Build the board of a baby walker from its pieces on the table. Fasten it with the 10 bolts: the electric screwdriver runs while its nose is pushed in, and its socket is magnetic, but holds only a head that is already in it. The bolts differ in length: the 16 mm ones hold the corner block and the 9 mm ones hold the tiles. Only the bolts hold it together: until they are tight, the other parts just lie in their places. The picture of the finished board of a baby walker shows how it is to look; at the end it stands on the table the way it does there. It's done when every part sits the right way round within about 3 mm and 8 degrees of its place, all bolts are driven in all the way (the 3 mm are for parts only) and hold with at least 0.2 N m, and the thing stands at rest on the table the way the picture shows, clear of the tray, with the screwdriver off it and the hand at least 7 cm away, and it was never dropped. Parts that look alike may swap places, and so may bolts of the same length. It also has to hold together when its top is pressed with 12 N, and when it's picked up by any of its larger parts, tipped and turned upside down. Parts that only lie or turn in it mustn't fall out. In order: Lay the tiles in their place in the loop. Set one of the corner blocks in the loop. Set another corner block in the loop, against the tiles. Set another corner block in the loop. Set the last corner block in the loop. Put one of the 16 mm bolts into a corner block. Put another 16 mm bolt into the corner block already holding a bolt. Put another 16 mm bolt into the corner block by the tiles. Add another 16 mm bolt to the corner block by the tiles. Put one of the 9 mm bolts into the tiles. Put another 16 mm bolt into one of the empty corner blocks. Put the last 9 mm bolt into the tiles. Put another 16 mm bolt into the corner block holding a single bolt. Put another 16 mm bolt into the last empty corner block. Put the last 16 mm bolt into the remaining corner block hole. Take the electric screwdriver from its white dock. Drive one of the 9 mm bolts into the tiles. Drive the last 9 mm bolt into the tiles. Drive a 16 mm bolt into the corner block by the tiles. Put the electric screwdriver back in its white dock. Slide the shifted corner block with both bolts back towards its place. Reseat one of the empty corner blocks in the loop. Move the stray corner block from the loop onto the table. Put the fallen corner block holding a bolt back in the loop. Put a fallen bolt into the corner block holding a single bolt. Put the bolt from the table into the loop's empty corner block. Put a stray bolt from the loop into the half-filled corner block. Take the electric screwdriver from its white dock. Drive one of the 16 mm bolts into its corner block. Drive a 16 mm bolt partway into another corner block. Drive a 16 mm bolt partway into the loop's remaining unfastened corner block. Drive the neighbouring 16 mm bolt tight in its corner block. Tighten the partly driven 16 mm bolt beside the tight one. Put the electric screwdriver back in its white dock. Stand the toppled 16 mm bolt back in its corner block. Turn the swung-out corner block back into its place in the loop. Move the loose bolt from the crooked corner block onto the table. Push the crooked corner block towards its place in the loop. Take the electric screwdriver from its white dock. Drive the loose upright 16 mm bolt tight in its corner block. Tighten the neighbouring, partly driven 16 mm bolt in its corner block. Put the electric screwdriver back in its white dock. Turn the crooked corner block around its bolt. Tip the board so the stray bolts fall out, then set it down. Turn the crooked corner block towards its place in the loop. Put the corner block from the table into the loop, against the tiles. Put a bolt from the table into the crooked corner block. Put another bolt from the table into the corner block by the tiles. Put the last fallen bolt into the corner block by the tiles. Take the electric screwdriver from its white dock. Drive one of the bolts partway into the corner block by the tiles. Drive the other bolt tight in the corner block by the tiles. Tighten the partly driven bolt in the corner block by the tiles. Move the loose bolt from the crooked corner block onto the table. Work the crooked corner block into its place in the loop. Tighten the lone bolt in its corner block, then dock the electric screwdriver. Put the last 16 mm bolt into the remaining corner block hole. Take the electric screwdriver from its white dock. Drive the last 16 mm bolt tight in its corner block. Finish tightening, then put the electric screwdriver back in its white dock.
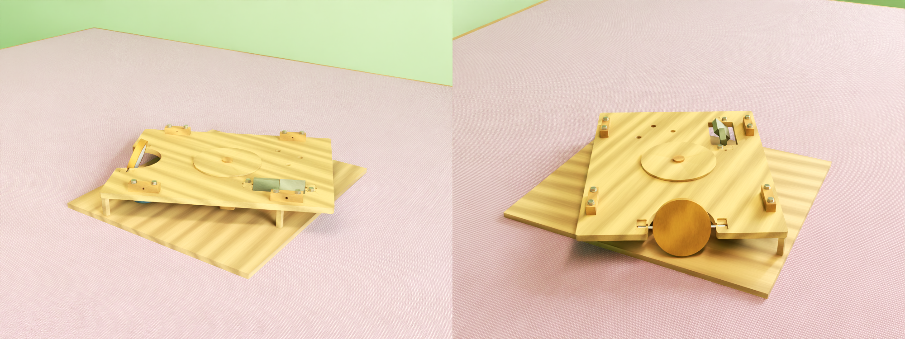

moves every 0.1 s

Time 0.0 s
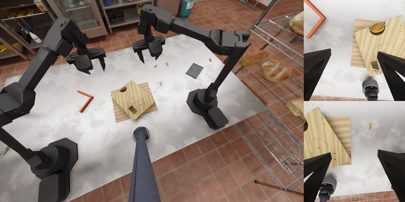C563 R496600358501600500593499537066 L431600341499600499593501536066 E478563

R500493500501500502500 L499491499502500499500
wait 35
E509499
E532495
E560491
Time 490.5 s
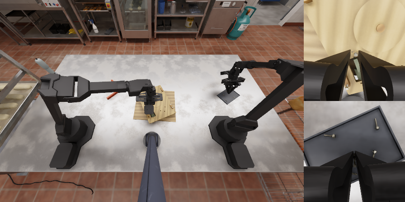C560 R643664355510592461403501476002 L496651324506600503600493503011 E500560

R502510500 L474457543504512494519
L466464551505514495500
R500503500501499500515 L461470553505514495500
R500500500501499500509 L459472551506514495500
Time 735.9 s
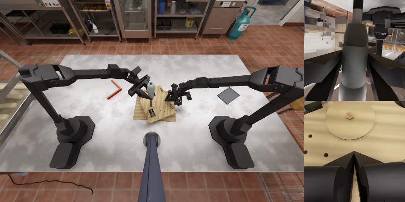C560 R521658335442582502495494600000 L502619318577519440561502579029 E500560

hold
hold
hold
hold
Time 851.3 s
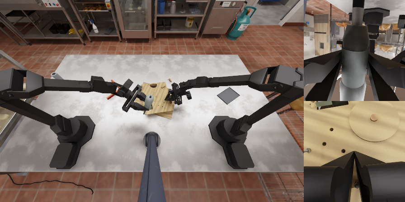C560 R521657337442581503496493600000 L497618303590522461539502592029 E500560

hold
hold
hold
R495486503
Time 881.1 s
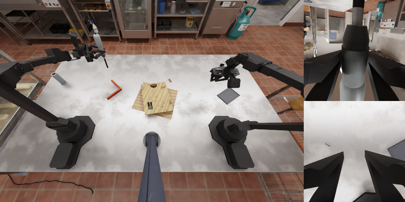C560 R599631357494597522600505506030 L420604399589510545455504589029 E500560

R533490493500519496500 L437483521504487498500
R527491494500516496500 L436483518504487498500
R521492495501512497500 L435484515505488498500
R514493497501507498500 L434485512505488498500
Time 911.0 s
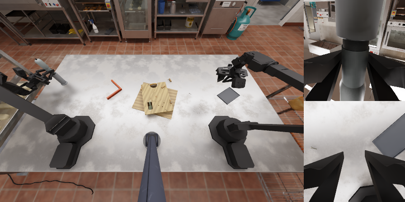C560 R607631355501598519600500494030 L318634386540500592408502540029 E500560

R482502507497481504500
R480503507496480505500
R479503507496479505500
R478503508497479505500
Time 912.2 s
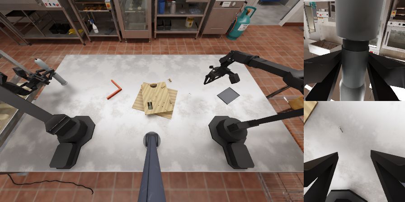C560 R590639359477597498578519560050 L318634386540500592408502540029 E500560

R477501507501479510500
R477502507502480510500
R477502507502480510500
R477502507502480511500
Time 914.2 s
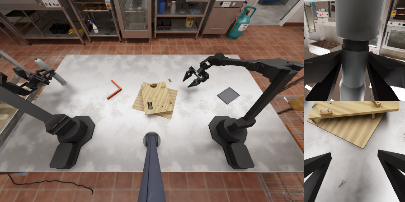C560 R558651365438572470467511594066 L318634386540500592408502540029 E500560

R480511510510488515500
R483518507509490513500
R488525505506494509500
R493525504
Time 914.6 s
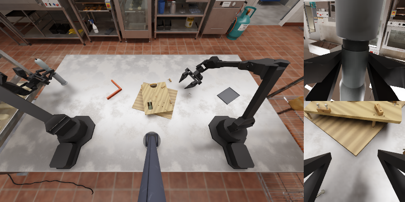C560 R554657366432566467454497589066 L318634386540500592408502540029 E500560

R496521503
R498514501
R498507500500500501500
hold
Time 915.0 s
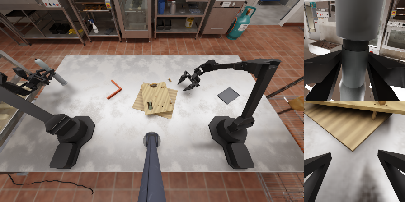C560 R553664367431565467454495589066 L318634386540500592408502540029 E500560

hold
R498497501
hold
hold
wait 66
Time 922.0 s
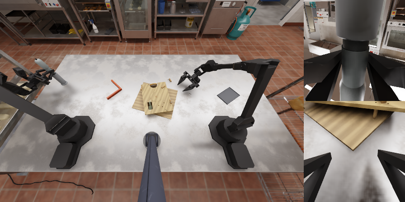C560 R553664367431565467454496589066 L318634386540500592408502540029 E500560

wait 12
R499492503502500501500 L500500501500500502527
R500481507503500501500 L499496501
R500469508505499501500 L499493500
R500455507506497500500 L499491500501500502500
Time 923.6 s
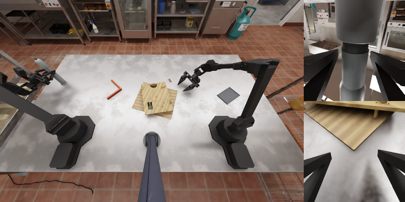C560 R553663366432565466454497589066 L318634386540501592408502540050 E500560

R497448503509494499500
R493454494510489496500
R487465486512484494500 L498489499
R483477481514481493500 L497487495502500503500
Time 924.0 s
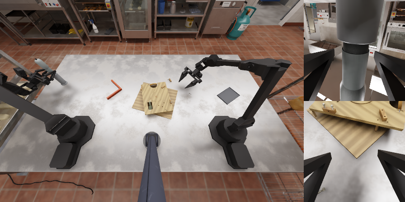C560 R553653365438570464446494584066 L318635386540501592408502540056 E500560

R481484480515480493460 L494485489
R482488481515480493460 L490485480
R483490483516480493460 L486485473503499503500
R483490484516480493465 L485487469
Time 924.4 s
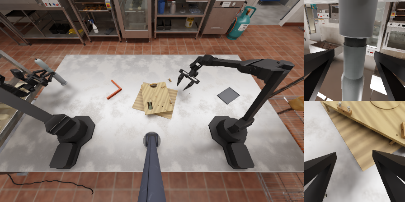C560 R548652357454579461428492568046 L316634382540501592408502540056 E500560

R483489484517480494500 L486487470
R483488485517481495500 L490487476
R484487486517481495500 L494487483
R485487486517481496500
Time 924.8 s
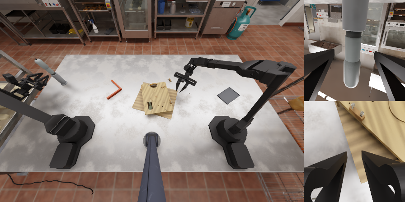C560 R543653350469588464414490550020 L312634374539501592408502539056 E500560

R485486486516481496500
R485484486517481497500
R485483486517481497500
R484483487517480498500
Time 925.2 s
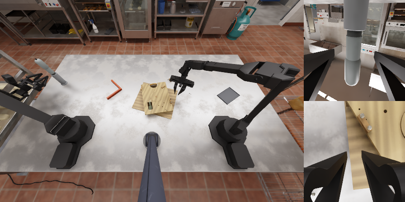C560 R539651345482595473405490529020 L312634373539501592408502539056 E500560

R484483487517480498500
R483483488517481499500
R482481488517481500500
R482480489517482501500
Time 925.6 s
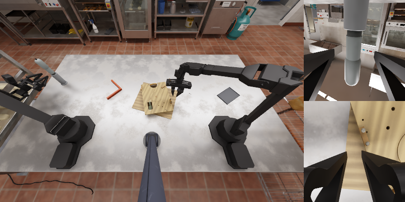C560 R535650340491598485401492506020 L312634373539501592408502539056 E500560

R484481489516482501500
R486486488514484501500
R489494488512485500500
R492507490510488499500
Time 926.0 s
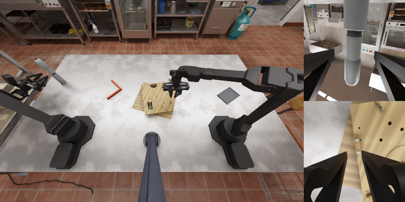C560 R530648335495600497401494487020 L312634373539501592408502539056 E500560

R494514493507490499500
R495516497
R497515499
hold
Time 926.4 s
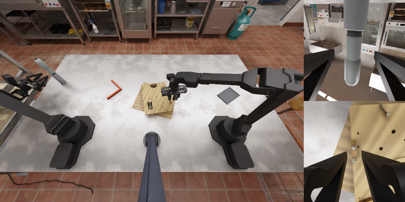C560 R529653333496600502402497478020 L312634373539501592408502539056 E500560

R499503501
hold
hold
hold
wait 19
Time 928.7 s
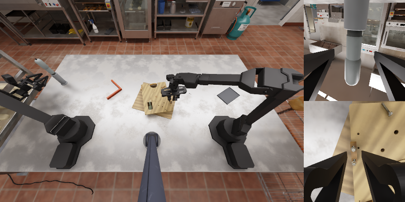C560 R529654334496600503402497478020 L312634373539501592408502539056 E500560

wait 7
R499499500
R499501500
R499504500
R500507500
R500508500501500500500
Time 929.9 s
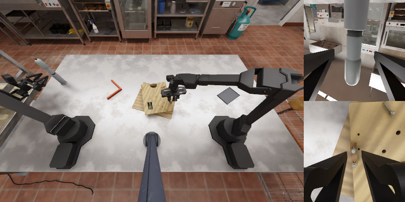C560 R529656334496600503402497478020 L312634373539501592408501539056 E500560

R500508500
R500507500
R500504500501500501500
hold
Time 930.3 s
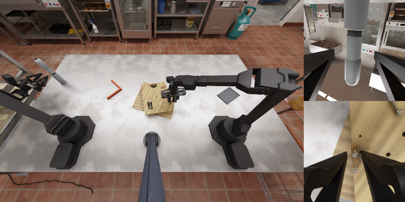C560 R529659334496600503402497478020 L312634373539501592408501539056 E500560

hold
R499499500501500501480
hold
hold
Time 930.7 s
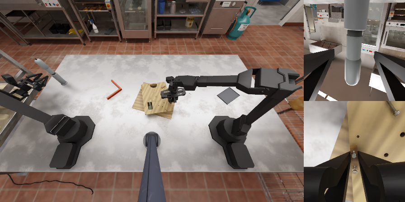C560 R528659333496600504402496478008 L312634373539501592408501539056 E500560

hold
hold
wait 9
R500492501501500501500
R497482502502500503500
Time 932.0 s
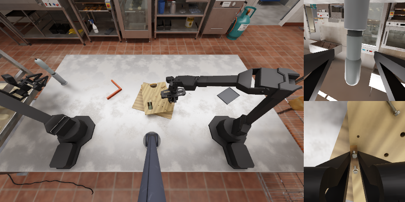C560 R528659333496600504403497478008 L312634373539501592408501539056 E500560

R496476500502500504500
R494472497
R493476492502501504500
R493484487501502504500
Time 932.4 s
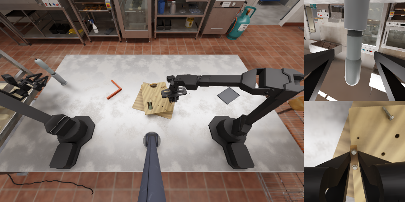C560 R528655332495600504402496479008 L312634373539501592408501539056 E500560

R494494487501502503500
R497503491501501502500
R498506495
R499504499
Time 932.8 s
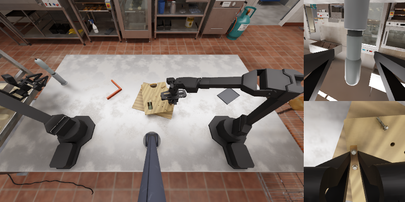C560 R528657329494600504402495480008 L312634373539501592408501539056 E500560

R499502500
R499500500500500500500
hold
hold
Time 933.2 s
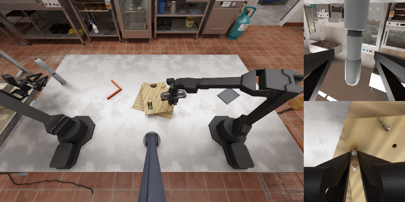C560 R528658329495600504402496480008 L312634373539501592408501539056 E500560

hold
hold
hold
hold
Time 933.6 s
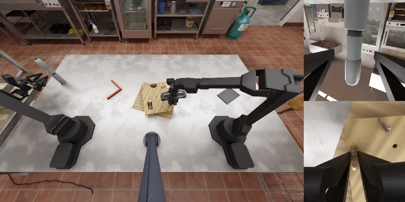C560 R528658329495600504402496480008 L312634373539501592408501539056 E500560

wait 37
R498494501501500502500
R498491502
R496489503
R494488504502500503500
R494487504
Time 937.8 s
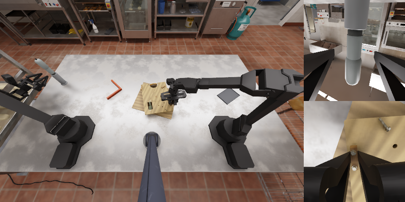C560 R528658329495600504402496480008 L312634373539501592408501539056 E500560

R494489504
R496493502501500502500
R498497501500500501500
R498499501
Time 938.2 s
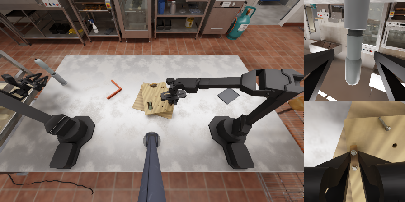C560 R528658329495600504402496480008 L312634373539501592408501539056 E500560

R498500501
hold
R498500500
hold
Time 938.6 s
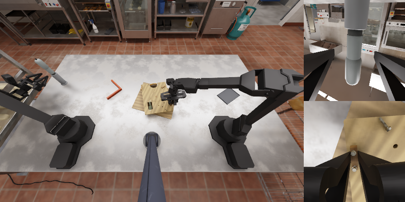C560 R528658329495600504402496480008 L312634373539501592408501539056 E500560

R498500500
hold
R499500500
R499500500
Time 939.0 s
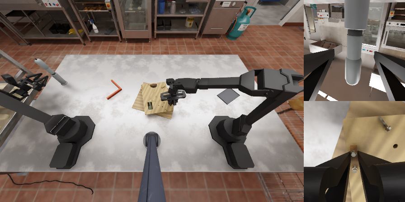C560 R528659329495600504402496480008 L312634373539501592408501539056 E500560

hold
hold
hold
hold
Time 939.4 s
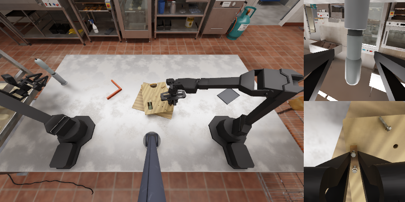C560 R528659329495600504402496480008 L312634373539501592408501539056 E500560

hold
hold
hold
hold
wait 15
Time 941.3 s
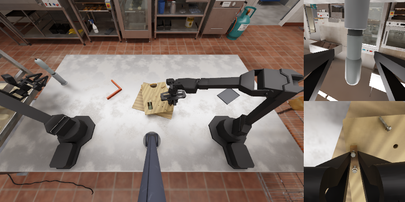C560 R528659329495600504402496480008 L312634373539501592408501539056 E500560

hold
hold
hold
hold
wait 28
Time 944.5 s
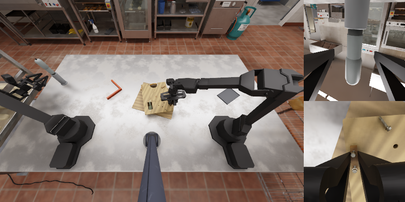C560 R528659329495600504402496480008 L312634373539501592408501539056 E500560

hold
hold
hold
hold
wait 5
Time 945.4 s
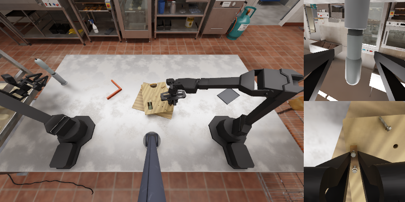C560 R528659329495600504402496480008 L312634373539501592408501539056 E500560

hold
hold
hold
hold
hold
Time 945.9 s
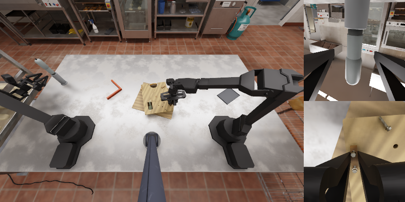C560 R528659329495600504402496480008 L312634373539501592408501539056 E500560

hold
hold
hold
R499498501501500501514 L498490498
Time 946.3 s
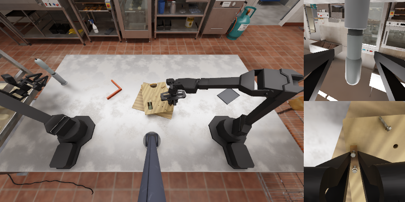C560 R528659329495600504402496480008 L312634373539501592408501539056 E500560

R497495501501500502510 L495491493501500503500
R497492502 L493490486501501504500
R499492503 L494485477501504507500
R499489504 L501480473502507510500
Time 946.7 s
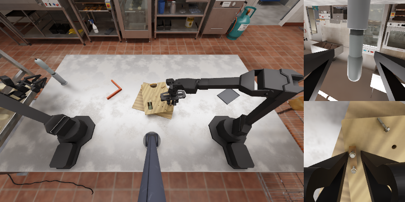C560 R527659329495600504402496480018 L311634368541502591409500541056 E500560

R496480504502500503500 L516474479502512514500
R494469505502501504500 L531470489502516516500
R494456505502503505500 L543470498501519517500
R494449507502507505500 L549472503501520517500
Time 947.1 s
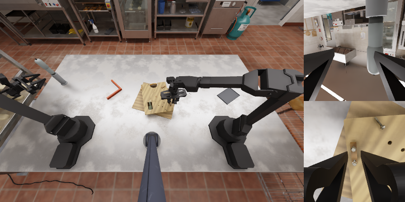C560 R527653329495600504402496481018 L320628364555509583418488555056 E500560

R494453509502513505500 L550474503501520518500
R493464511502519505500 L549475500502520518500
R492478512501522504500 L548476497502519517500
R492488513500523504500 L548477495502519517500
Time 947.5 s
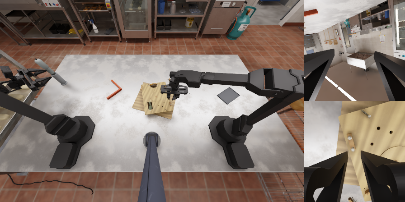C560 R526645331494600506400494502018 L335623365569519570435475571056 E500560

R493492513500523503500 L548478493502519517500
R494495513500523503500 L548480491503519517500
R493494512500523503500 L546481488503520517500
R493493513500523504500 L544482486503520517500
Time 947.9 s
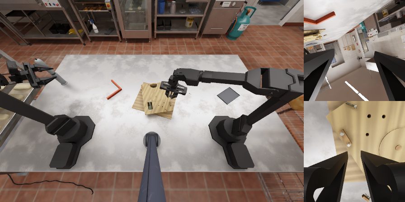C560 R525645334494600506405492529018 L349618362578531555456464582056 E500560

R493492513500523504500 L541484485503519517500
R494492514500523504500 L539486484503519517492
R494492514500523504500 L538489484503519516500
R494492514500523504530 L537492484504519516500
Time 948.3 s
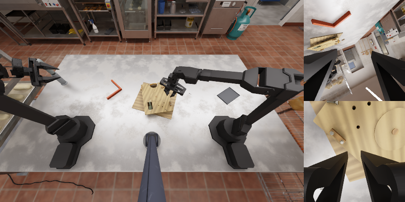C560 R524645338493600507416490553018 L361615358581544539481457588048 E500560

R494492514501524504500 L535495485504519516500
R494492514501524504500 L533498486504519517500
R494493514501523504500 L530500487504519517500
R494493514500523504500 L528501487505518517500
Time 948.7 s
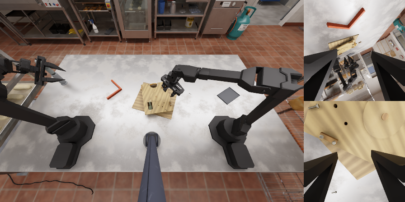C560 R523645341493599508434489574048 L371616353579557523507454588048 E500560

R494493514500523505500 L525502488506518516500
R494492514500523505500 L523502488506518516500
R494491514500523505500 L521503489506519516500
R494491515500523505500 L519503490507519516500
